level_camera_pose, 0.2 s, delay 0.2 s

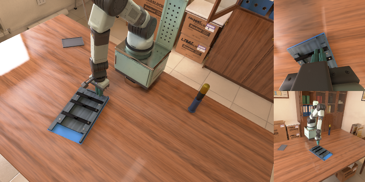R -100 868 656, -1 100 -2, 83 -1 -56, 6. Camera 1703, 10 78 62, 99 -12 0
R475717414499600498583499444006

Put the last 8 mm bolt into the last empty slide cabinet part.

R479723410499600498593500464004
